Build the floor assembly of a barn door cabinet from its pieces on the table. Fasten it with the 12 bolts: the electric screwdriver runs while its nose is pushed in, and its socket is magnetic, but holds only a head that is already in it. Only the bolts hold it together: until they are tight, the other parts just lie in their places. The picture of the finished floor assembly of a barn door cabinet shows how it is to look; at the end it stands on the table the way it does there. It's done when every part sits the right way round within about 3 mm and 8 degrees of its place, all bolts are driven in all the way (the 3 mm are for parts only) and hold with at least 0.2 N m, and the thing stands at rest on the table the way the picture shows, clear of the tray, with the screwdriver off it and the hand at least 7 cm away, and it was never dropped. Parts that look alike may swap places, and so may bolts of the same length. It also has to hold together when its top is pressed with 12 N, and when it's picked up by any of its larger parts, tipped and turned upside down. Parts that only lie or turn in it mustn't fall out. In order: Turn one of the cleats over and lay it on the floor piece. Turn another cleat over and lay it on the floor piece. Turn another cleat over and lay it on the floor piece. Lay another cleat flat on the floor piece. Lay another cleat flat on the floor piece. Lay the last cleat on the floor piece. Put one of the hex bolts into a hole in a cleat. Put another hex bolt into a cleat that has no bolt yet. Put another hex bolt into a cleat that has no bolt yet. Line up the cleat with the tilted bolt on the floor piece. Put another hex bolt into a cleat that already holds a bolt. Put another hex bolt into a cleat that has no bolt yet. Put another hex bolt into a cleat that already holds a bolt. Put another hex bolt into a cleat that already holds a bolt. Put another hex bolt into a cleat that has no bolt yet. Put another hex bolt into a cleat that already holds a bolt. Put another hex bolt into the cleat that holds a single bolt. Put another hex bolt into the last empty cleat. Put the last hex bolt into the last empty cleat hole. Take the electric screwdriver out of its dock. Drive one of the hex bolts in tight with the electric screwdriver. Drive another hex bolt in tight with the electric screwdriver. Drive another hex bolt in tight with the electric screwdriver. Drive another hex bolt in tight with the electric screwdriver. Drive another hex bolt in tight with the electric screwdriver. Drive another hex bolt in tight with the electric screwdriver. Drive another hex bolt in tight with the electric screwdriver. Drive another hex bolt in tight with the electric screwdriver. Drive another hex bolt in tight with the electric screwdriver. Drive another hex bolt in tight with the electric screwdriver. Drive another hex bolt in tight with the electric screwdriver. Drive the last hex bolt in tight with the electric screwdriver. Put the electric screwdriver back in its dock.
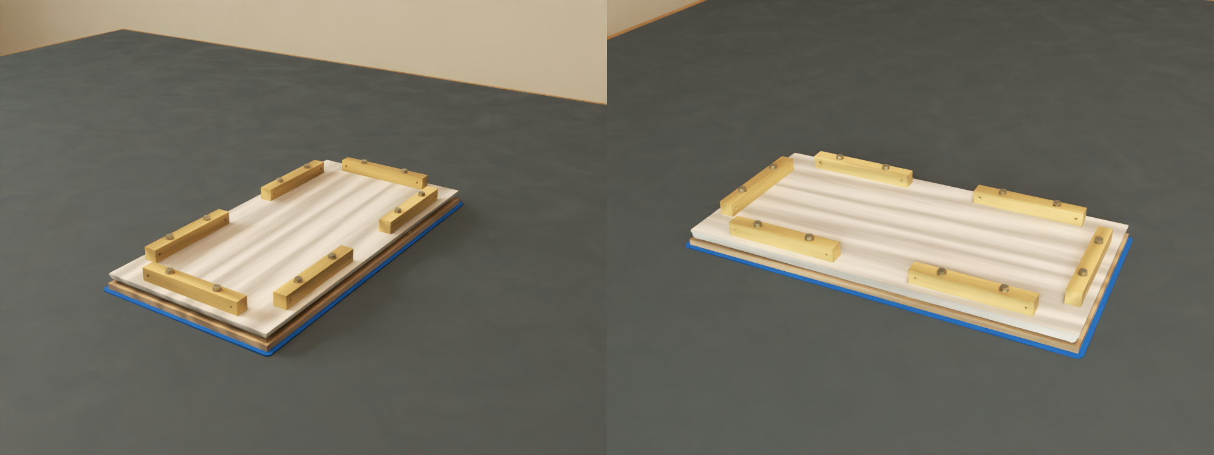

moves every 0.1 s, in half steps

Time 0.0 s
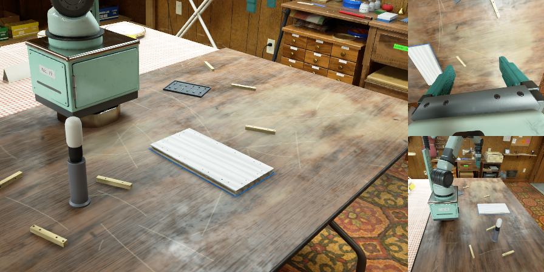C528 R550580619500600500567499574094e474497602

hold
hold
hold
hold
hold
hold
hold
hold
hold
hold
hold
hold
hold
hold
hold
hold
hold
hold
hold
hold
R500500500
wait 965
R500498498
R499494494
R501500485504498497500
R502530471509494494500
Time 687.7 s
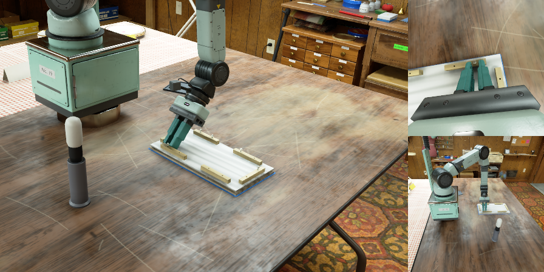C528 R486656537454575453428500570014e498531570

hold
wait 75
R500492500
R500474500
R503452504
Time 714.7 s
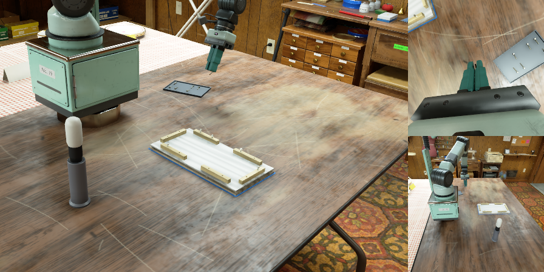C528 R515634630473589463437513577006e491520612

R518506395511532486500
R516510393509534484500
R515508391509534484500
R513508391507534482500
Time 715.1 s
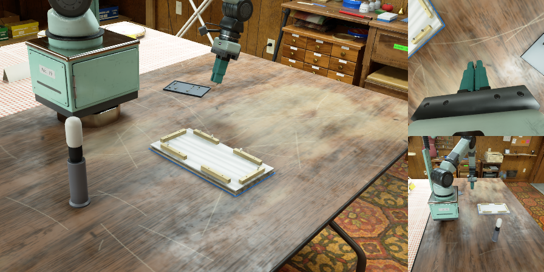C528 R518636608476594477459512591006e490514596

R513510389505534483500
R512510387502534481500
R515506391500534480500
R516504393498534478500
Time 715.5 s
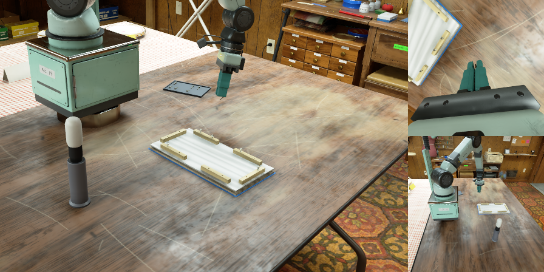C528 R521637585484598485484513598006e488511583

R514504397496532478500
R514504397495530476500
R513504402495530476500
R512506406495530476500
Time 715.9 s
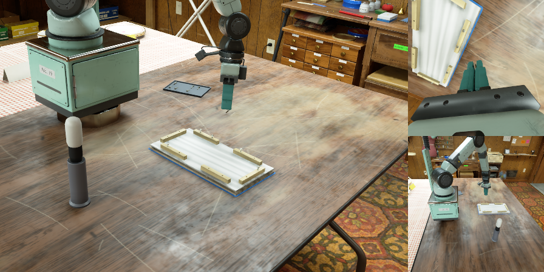C528 R525638561498599484512516598006e486509575

R514508404493530475500
R514508407493528473500
R515508411493526473500
R514510414492526471500
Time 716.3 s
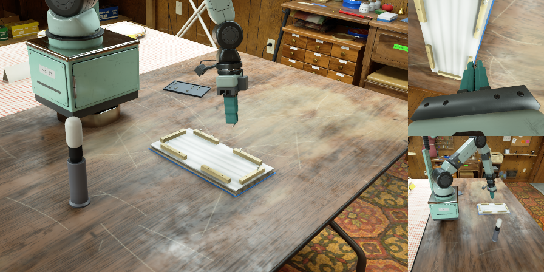C528 R528640541513597479535515592006e486511570

R512510418490524469500
R509508421490524469500
R507506423490522469500
R506508425492520469500
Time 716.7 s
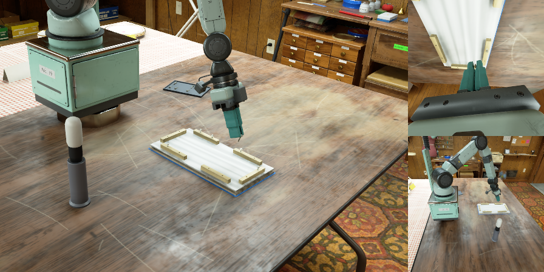C528 R530642524529591470553511584006e489515570

R508510425491520467500
R509514431492520469500
R510518435492518469500e527550493
R508526437493514473500
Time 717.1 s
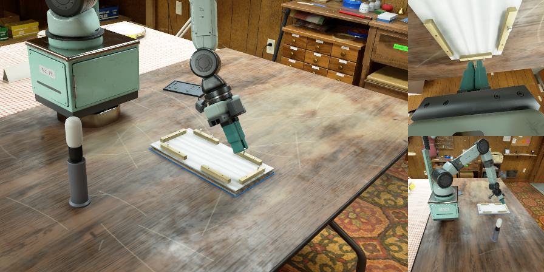C528 R532644510543581460566502575006e494524567

R507532444494510481500
R505532462496506489500
R503528483
R501518496
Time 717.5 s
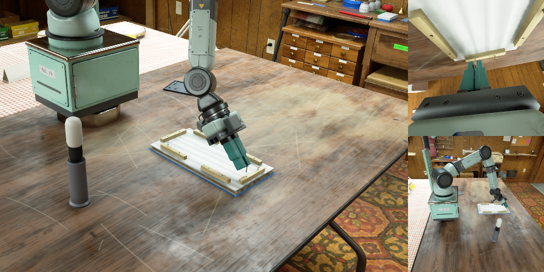C528 R533651502549575455570498572006e497533563

hold
R500502502
hold
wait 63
R502502500502500500500
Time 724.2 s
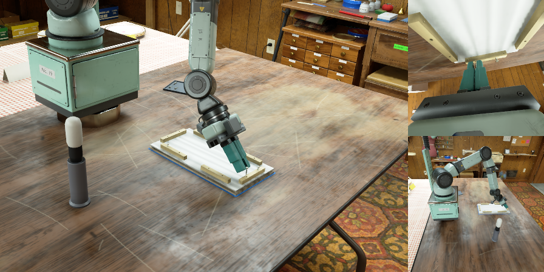C528 R533652502549575455569498572006e498534563

R502502502505500497500
R502504502505500495500
R502504500
R500506500
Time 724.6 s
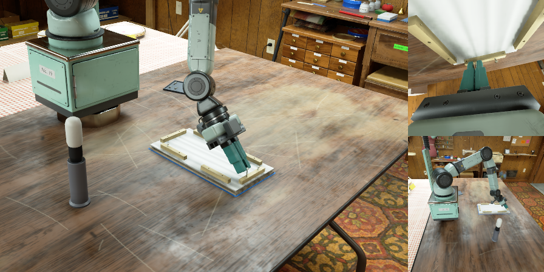C528 R534652502550575457569494572006e497534561

R500504500
hold
R500502500
R500502500
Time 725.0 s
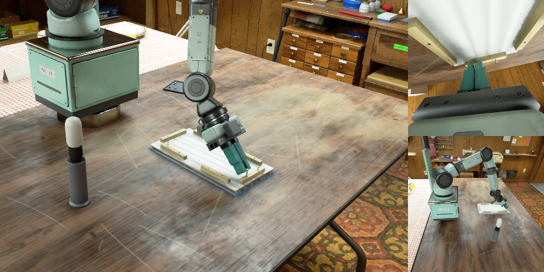C528 R534653502550575457569494572006e497535560

R500502500
R500504500
R500506500
R500508500
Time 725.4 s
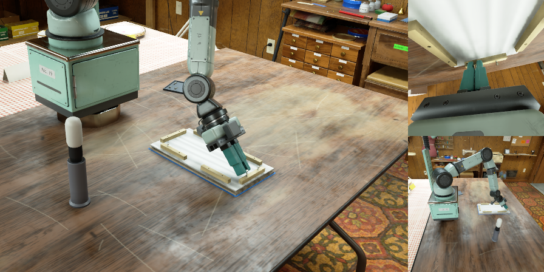C528 R534654502550575457569494572006e497536560

R500510500
R500508500500500500514
R500504500500500500508
hold
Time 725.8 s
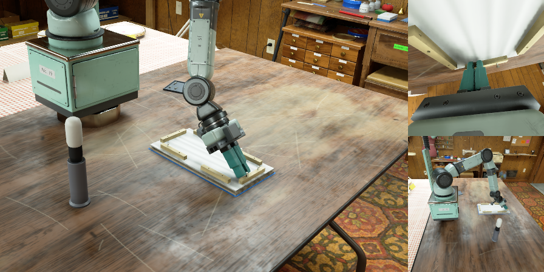C528 R534655502550575457569494572007e498537560

hold
hold
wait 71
R500498500
R500480498
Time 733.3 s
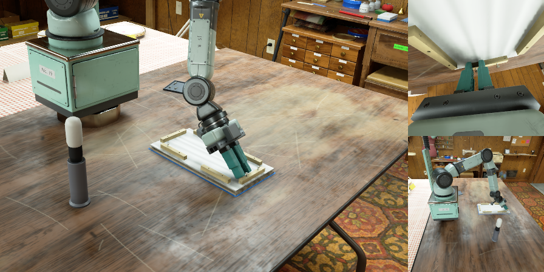C528 R534655502550575457569494572014e498537560

R500456500500500502500
R497436517497496507500
R493428538492492512500
R486438562485486519500
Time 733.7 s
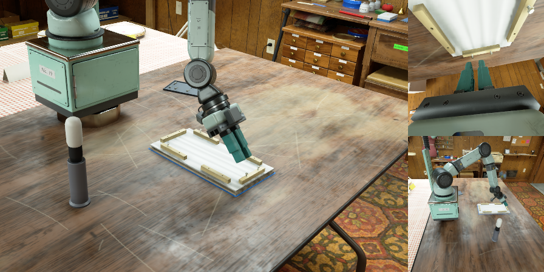C528 R533646504549576457568497573014e494526565

R478456576482482524500
R477470590481480528500
R478480594481480530500
R481490598481480530500
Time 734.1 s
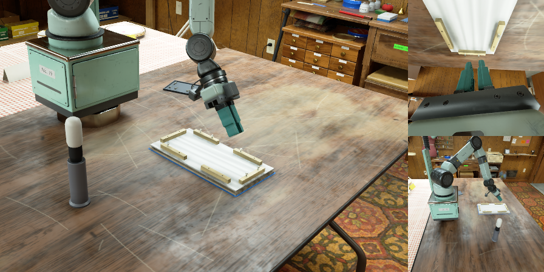C528 R529637520541578454557517580014e494519589

R482494595483480530500
R480498596483478530500
R479500592483480530500
R481500598486478531500
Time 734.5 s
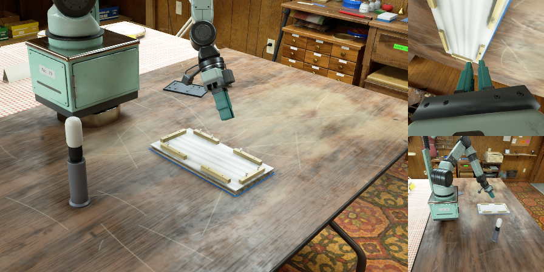C528 R524636542531580449536540584014e490521616

R481498600486480531500
R479496600486478531500
R480496596488478531503
R482496593488480533500
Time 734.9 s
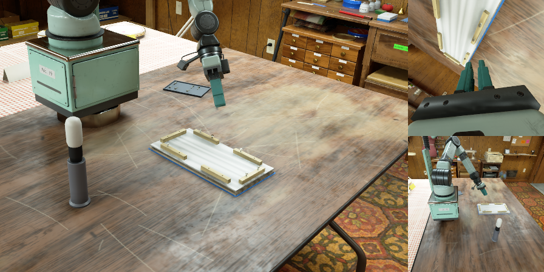C528 R520635560522581445515552584014e480523636

R484498595488480533500
R484496593490480533496e457494541
R481496591492478532494
R483496589492478532500
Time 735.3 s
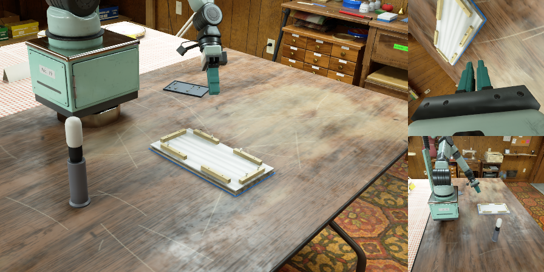C528 R517634580512580442490559580011e471522646

R484500593492480532500
R482500597492480534500
R482498597494480534500
R482500597496480533500
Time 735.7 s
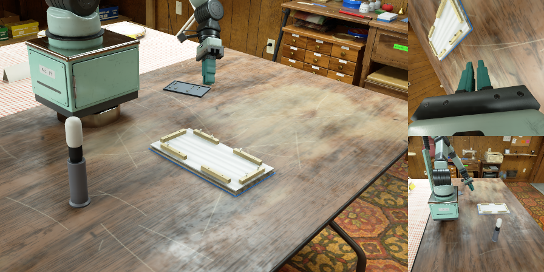C528 R513634600502579438464558573011e466522650

R482502595496480533500
R484500595496480533500
R485496601497480535500
R485496601497480535500
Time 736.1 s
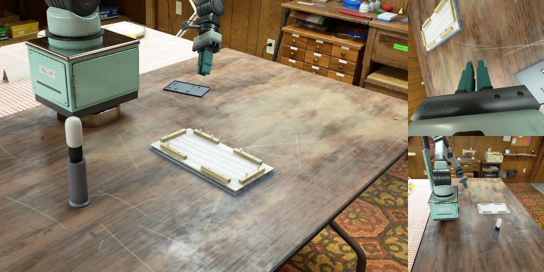C528 R509634620493576436441549564011e465524653

R484500597497482535500
R484504595499482535500
R484508595501482536500
R488516592501482535500e512564522
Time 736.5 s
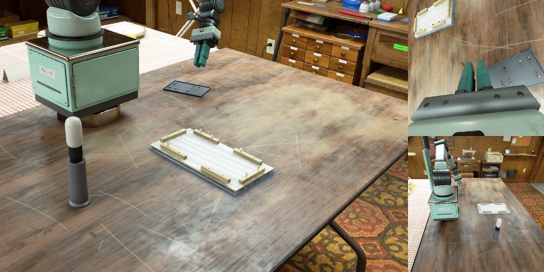C528 R505634643482571432420530552011e467532656

R490528592501484535500
R489546580501484535500
R493562567503484534500
R496570544503488526500
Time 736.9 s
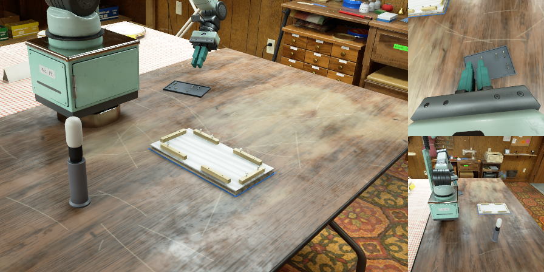C528 R503642660473566430409508542011e471552660

R501570526501492516500
R502560510502496508500
R500542500
R500522498
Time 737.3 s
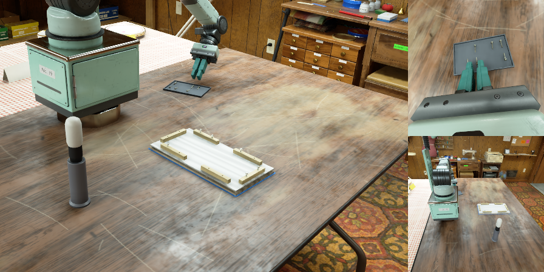C528 R503654663471564429408500538011e473567659

R500510500500500500500
hold
hold
hold
hold
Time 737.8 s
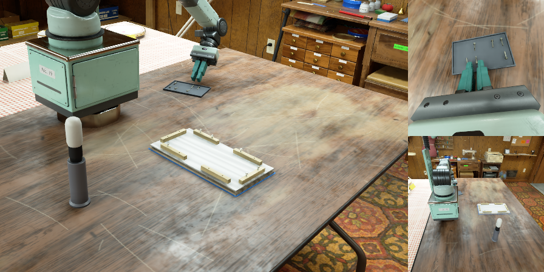C528 R503655663471564429408500538011e474568659

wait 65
R496500489
R489502478
R488506472
R489510476
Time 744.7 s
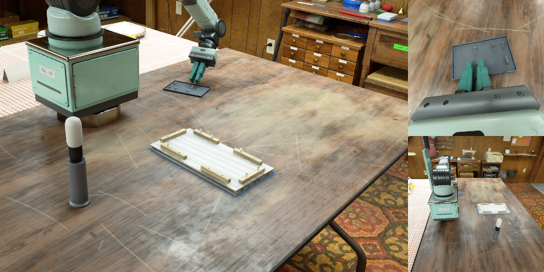C528 R501656660471564429408500538011e474564659

R493512483
R495512493
R498510498
hold
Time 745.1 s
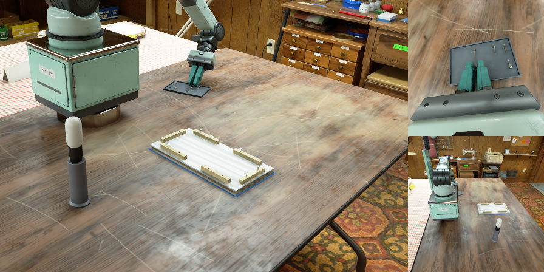C528 R500658657471564429408500538011e474564659

hold
R500502500500500500489
hold
hold
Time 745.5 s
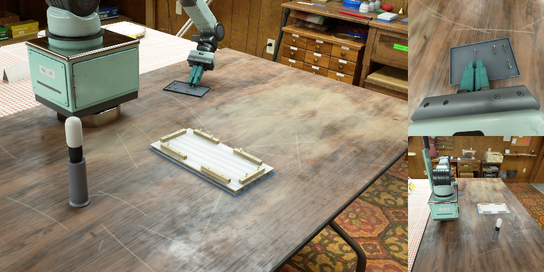C528 R500658657471564429408500538006e474564659

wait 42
R500498500
R502480500
R502458500504502499500
R503440493514504499500
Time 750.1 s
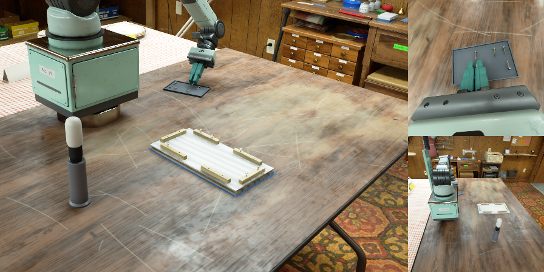C528 R500654657471565430408500539006e474560659

R505432483522508500500
R509432472531510500500e510380457
R511440463535512499500
R515450450536512499500
